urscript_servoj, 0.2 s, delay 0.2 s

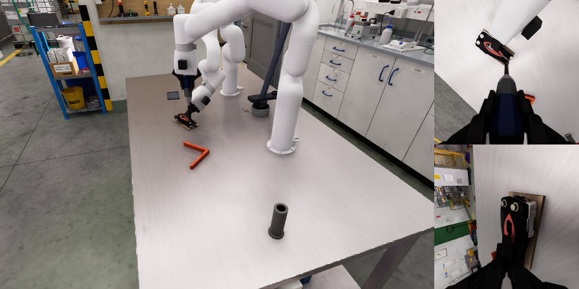R joints 5 12 41 150 -144 39 67, 399 -31 54, 74 32 -59, -54 -23 -81, 0. L joints 32 -3 7 119 0 64 99, 410 43 237, 0 0 -100, -87 50 0, 34. Camera 621 1123 645, -26 -79 -56, -95 31 0
servoj([0.0883, 0.2140, 0.7118, 2.6149, -2.5059, 0.6872, 1.1662]) # right
rq_move(255) # right
servoj([0.5545, -0.0591, 0.1306, 2.0802, 0.0057, 1.1222, 1.7308]) # left
rq_move(156) # left

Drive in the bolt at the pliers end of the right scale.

servoj([0.0883, 0.2139, 0.7120, 2.6153, -2.5067, 0.6882, 1.1678]) # right
servoj([0.5540, -0.0547, 0.1313, 2.0925, 0.0052, 1.1063, 1.7310]) # left
rq_move(255) # left
